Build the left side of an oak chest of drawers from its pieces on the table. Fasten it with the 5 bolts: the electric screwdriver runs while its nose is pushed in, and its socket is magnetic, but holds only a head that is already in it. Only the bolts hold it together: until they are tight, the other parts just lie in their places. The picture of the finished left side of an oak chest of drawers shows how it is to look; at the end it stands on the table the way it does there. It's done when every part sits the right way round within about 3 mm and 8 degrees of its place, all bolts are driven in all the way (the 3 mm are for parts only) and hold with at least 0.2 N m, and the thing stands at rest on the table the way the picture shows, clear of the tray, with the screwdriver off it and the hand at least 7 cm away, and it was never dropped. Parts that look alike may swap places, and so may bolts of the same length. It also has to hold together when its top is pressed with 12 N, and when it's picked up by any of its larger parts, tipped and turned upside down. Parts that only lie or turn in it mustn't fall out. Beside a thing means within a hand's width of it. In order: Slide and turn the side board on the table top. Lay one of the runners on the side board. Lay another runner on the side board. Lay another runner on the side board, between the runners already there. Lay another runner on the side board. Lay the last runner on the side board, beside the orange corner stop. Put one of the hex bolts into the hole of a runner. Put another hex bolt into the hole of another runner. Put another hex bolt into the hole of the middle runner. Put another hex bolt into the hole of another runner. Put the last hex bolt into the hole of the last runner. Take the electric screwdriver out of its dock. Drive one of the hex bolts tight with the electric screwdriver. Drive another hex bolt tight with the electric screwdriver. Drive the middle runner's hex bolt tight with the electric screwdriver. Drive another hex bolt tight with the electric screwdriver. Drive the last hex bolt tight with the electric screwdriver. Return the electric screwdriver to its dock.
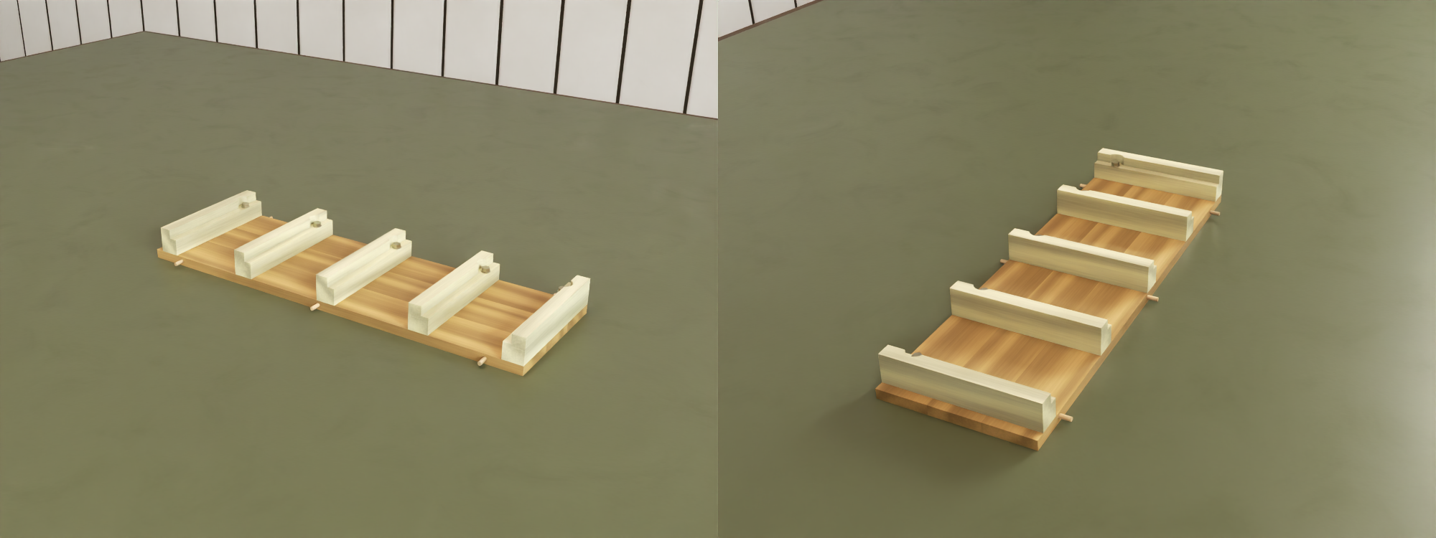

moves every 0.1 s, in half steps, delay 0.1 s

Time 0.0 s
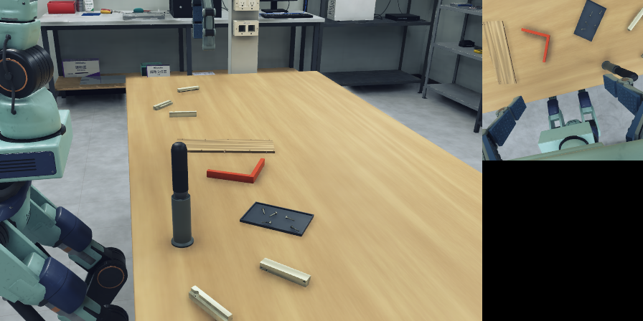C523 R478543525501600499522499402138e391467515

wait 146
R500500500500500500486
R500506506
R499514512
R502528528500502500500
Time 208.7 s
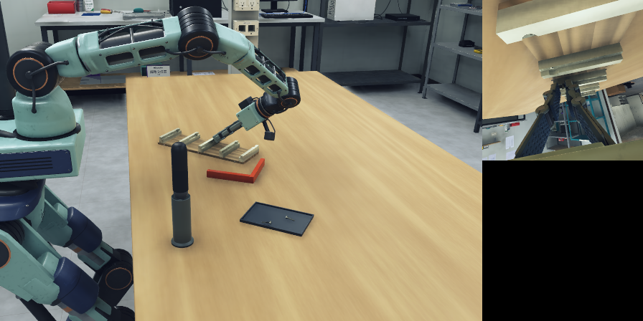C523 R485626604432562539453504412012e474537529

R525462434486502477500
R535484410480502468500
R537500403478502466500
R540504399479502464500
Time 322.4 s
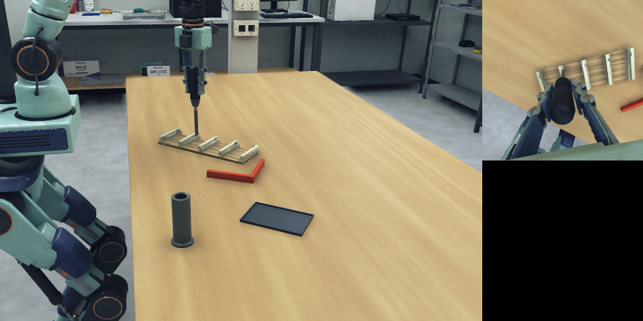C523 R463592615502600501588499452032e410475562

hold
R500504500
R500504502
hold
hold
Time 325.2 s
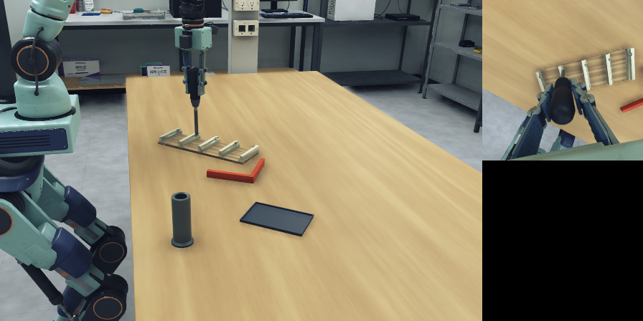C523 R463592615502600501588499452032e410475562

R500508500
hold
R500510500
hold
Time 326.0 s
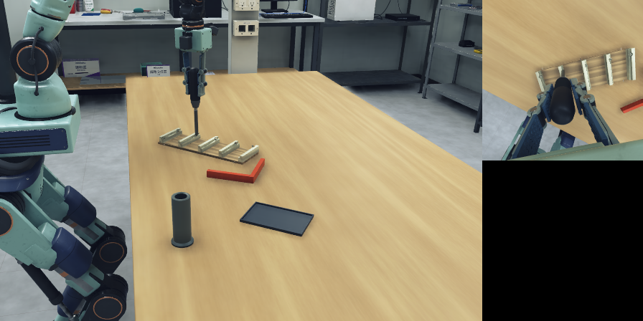C523 R463593615502600501588499452032e411476562

hold
hold
hold
hold
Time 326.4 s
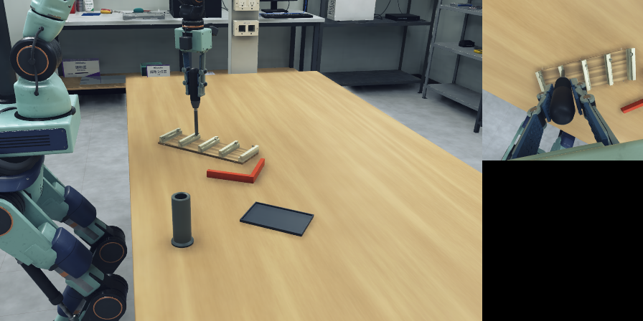C523 R463593615502600501588499452032e411476562

R500510500
hold
hold
hold
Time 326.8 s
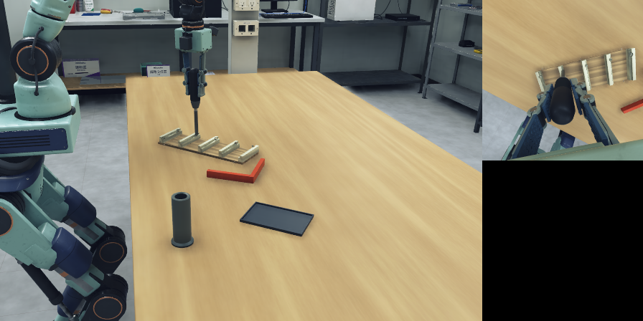C523 R463593615502600501588499452032e411476562

hold
R498510500
hold
hold
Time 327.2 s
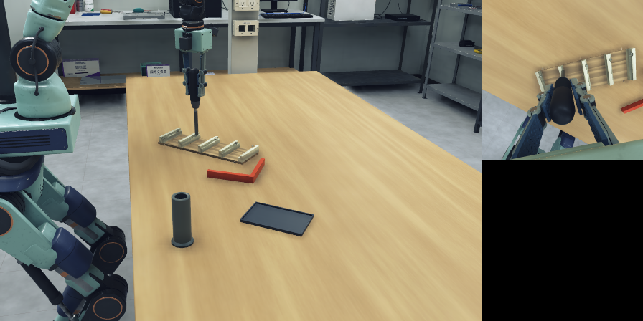C523 R463593615502600501588499452032e411476562

R500510500
hold
hold
hold
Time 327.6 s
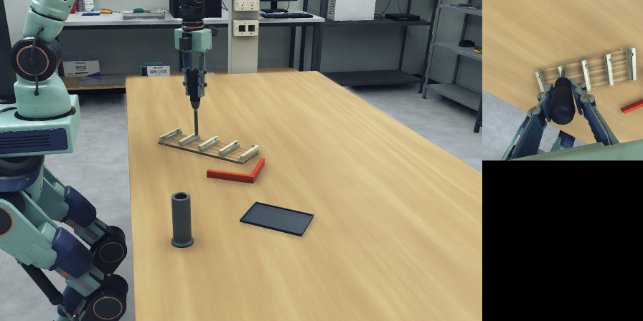C523 R463593615502600501588499452032e411476562

R500510500
hold
hold
hold
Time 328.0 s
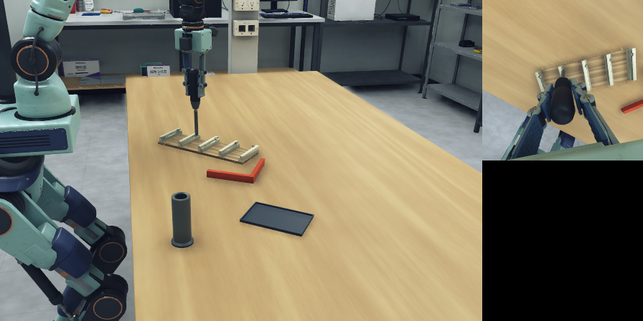C523 R463593615502600501588499452032e411476562

hold
R500510500
hold
hold
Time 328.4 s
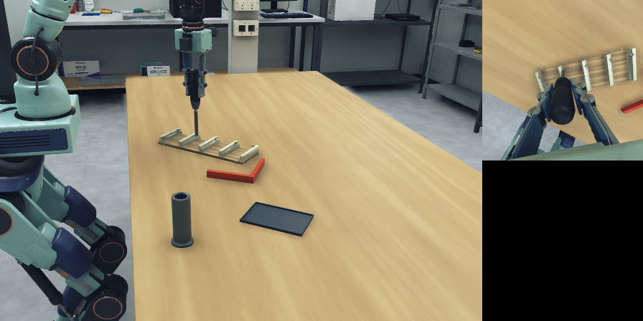C523 R463594615502600501588499452032e411476563

R498510500
hold
hold
R500510500
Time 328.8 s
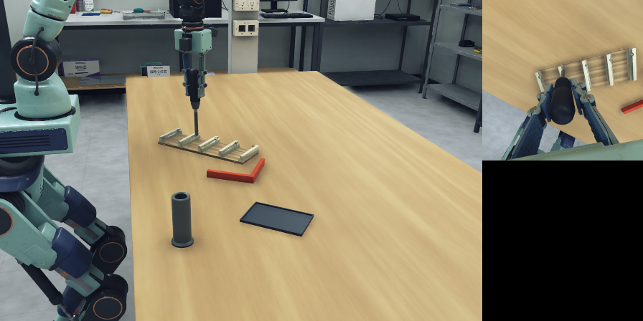C523 R463594615503600501588498452032e411476563

hold
hold
hold
R500510500
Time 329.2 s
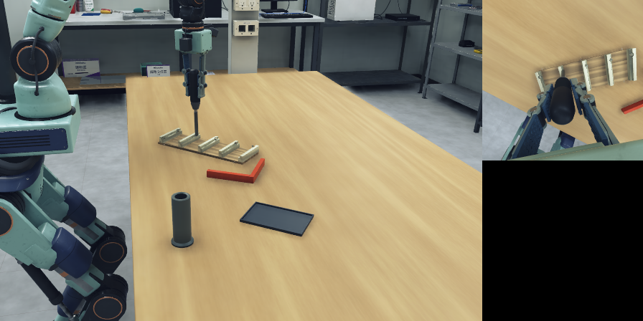C523 R463594615502600501588499452032e411476563

hold
hold
R498510500
hold
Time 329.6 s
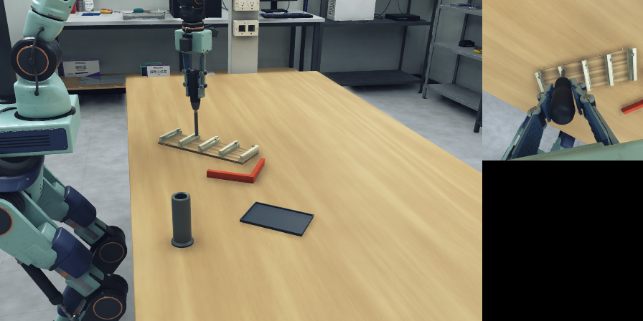C523 R464594615502600501588499452032e411476563

hold
R500510500
hold
hold
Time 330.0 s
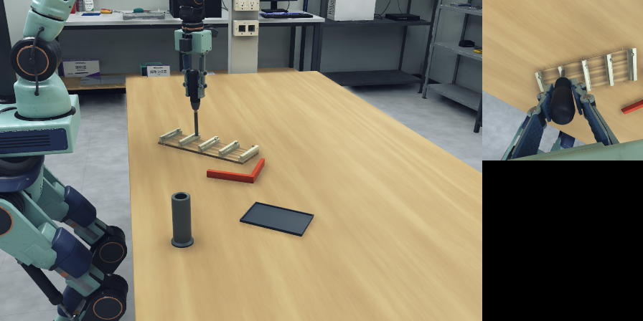C523 R463594615502600501588498452032e411476563

hold
hold
hold
hold
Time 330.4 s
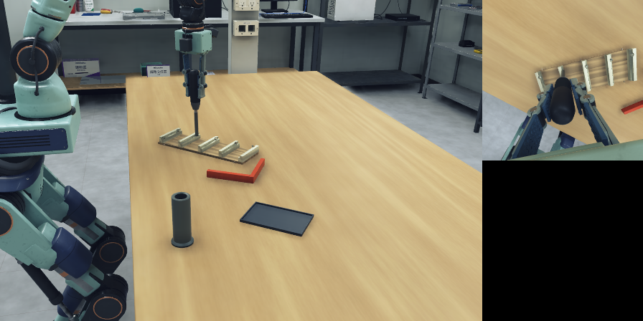C523 R464594615502600501588499452032e411476563

hold
hold
hold
hold
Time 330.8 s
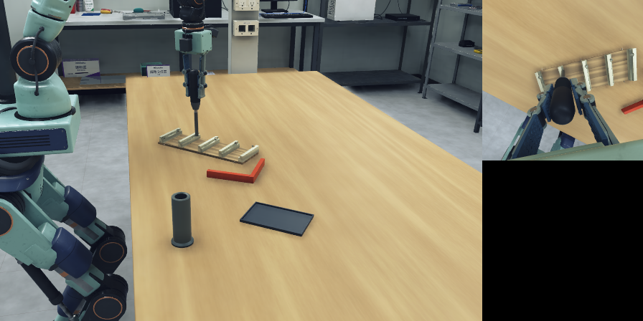C523 R464594615502600501588499452032e411476563

hold
hold
hold
hold
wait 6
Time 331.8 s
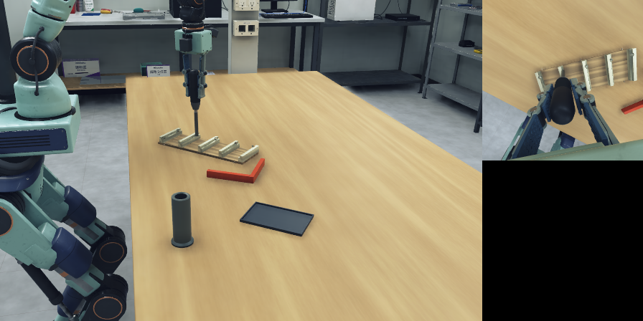C523 R464594615502600501588499452032e411476563

hold
hold
hold
hold
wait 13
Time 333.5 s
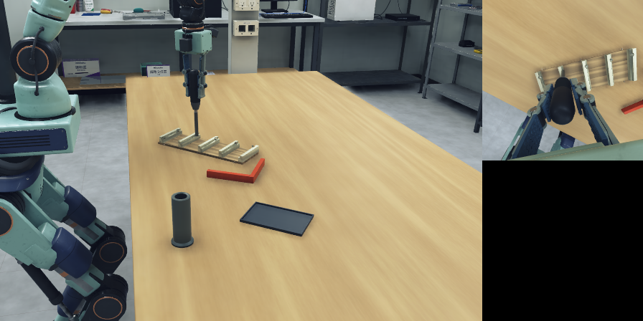C523 R464594615502600501588499452032e411476563

hold
hold
R502510498502500504500
R506508494506500506500
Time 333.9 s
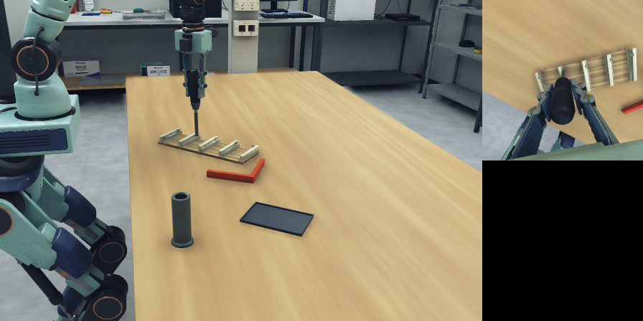C523 R464594615502600501588499452032e411476563

R515508489509500513500
R521506486511500519500
R527508486512500523500
R529510484514500523500
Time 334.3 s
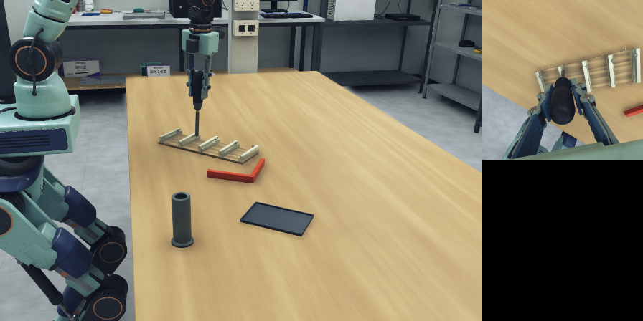C523 R467594613493600507587509452032e417478559

R529512484514500523500
R527512484514502523500
R525506486513502519500
R521496490509500515500
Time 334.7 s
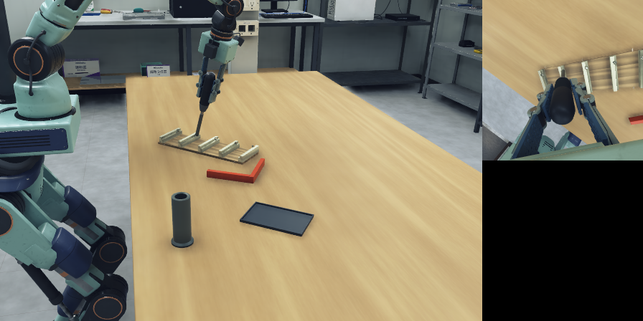C523 R474595609475595517584530454032e429486554

R515482493502500504500
R511468493495500490500
R508466495490500477500
R508474497484500471500
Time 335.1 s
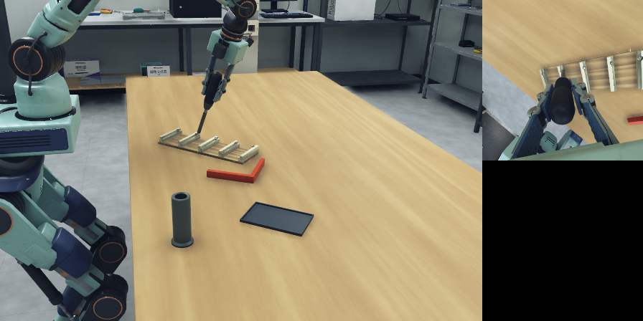C523 R478592607472594519583533454032e431488552

R508486497482500471500
R506496494484500473500
R506500496488500477500
R504500498491500483500
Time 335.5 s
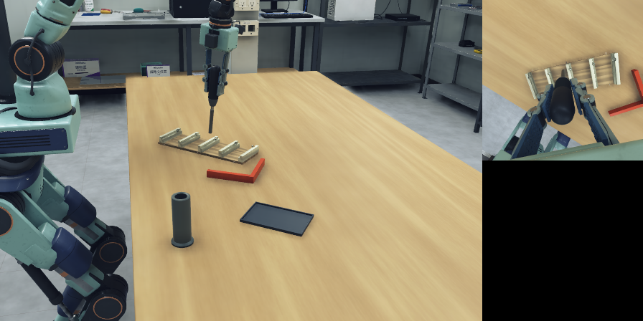C523 R479589606494600507587509452032e420480557

R502500498495500492500
hold
R500498500
hold
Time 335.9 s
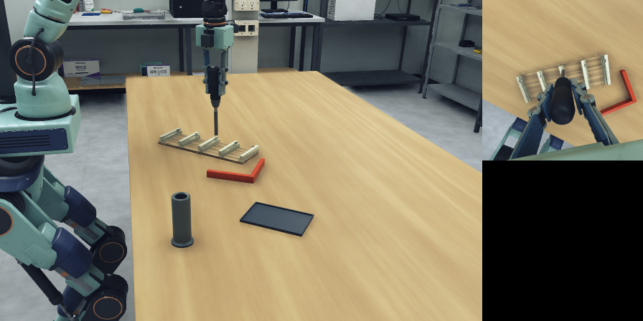C523 R480589606502600503588500452032e417478559

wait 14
R500500500
R500504498
R498506498
R498506498
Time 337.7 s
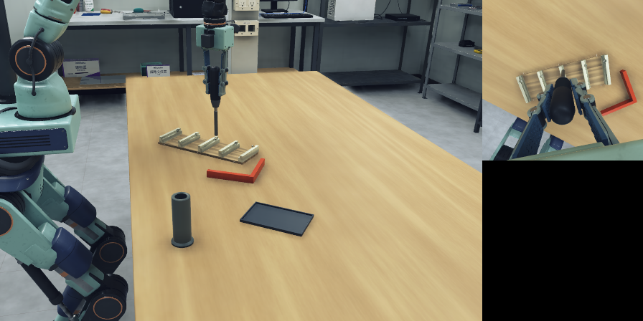C523 R480590606502600503588500452032e417479559

hold
R500502498
R500502500
R500502500
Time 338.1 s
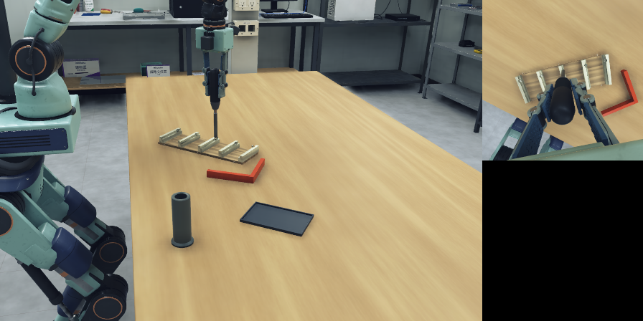C523 R480591606502600503588500452032e417479559

hold
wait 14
R500504500
hold
hold
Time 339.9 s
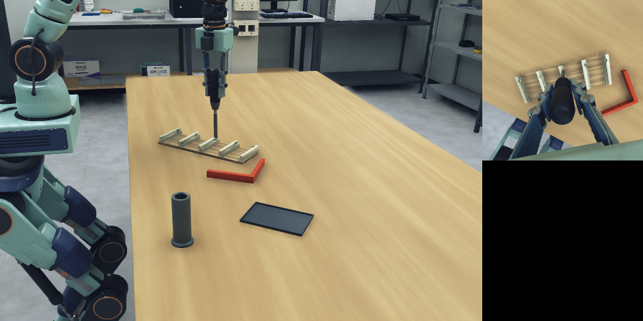C523 R480591606502600503588500452032e417479559

hold
R502504500
hold
R502506500
hold
R500506500
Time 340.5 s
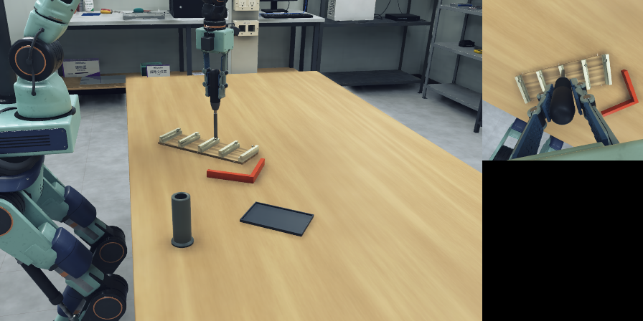C523 R480591606501600503588500452032e418479559

R500506498
hold
R500504500
R500504500
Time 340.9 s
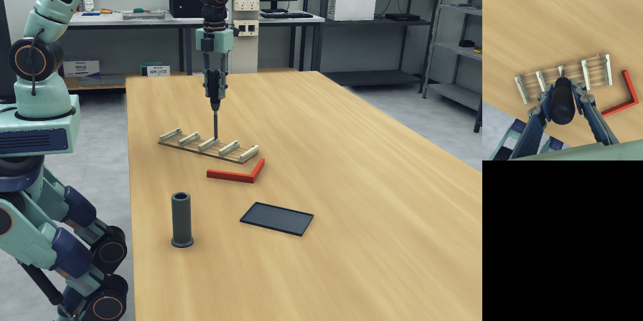C523 R480592606502600503588500452032e418479558

hold
hold
hold
hold
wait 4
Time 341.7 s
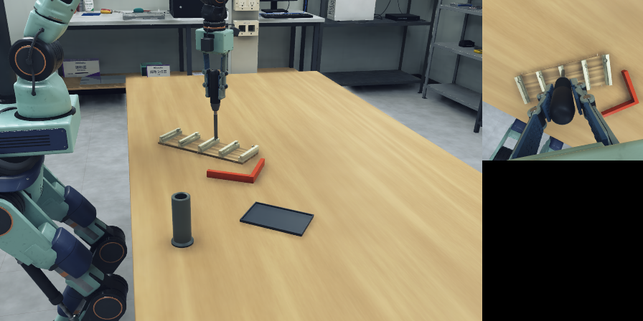C523 R480592606502600503588500452032e418479559

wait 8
R500504500
R500508500
hold
R500508500
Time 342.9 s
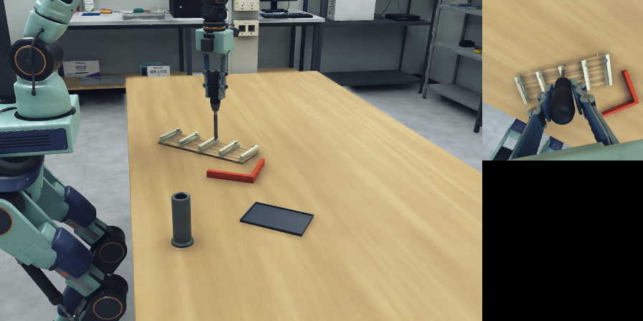C523 R480592606502600503588500452032e418479559

hold
R500508500
R500510498
hold
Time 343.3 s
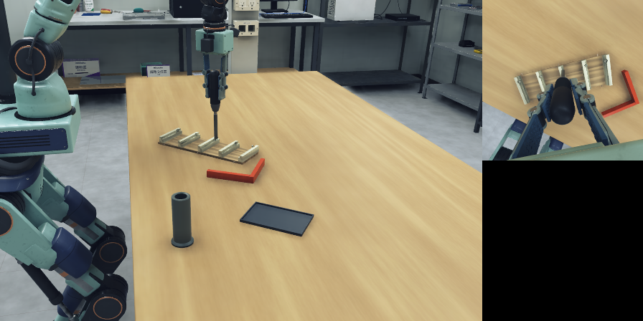C523 R480592606502600503588500452032e418479559

hold
R500508500
R500510500
hold
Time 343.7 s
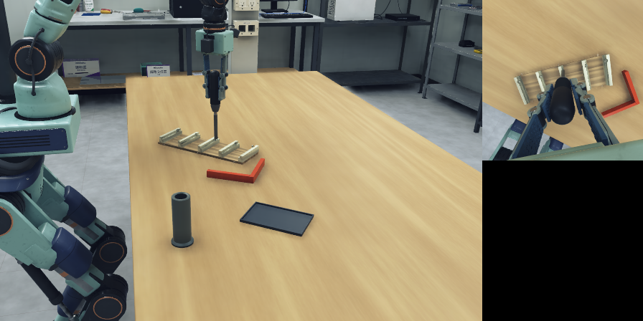C523 R480593606502600503588500452032e418479559

hold
hold
R500510500
hold
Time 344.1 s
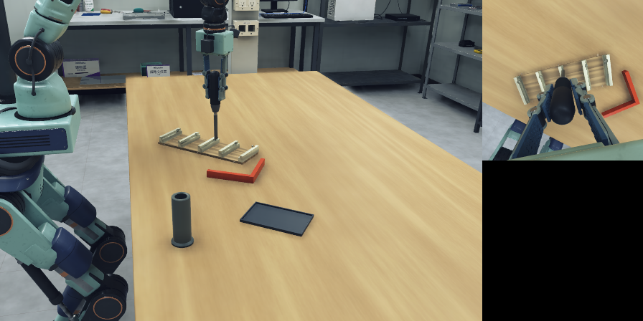C523 R480593606502600503588500452032e418479559

hold
R500510498
hold
hold
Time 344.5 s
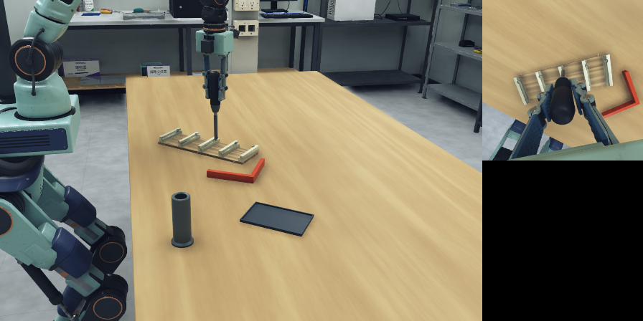C523 R480593606502600503588500452032e419479559

R500510500
hold
hold
R500510498
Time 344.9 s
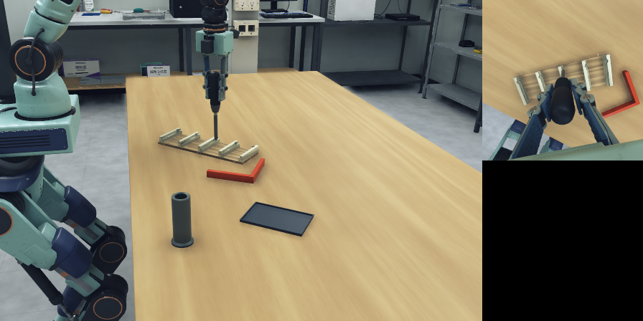C523 R480593606502600503588500452032e419479559

hold
hold
R500510500
hold
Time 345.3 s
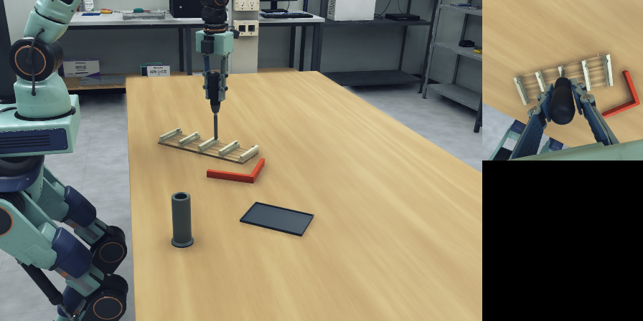C523 R480593606502600503588500452032e419479559

hold
R500510498
hold
hold
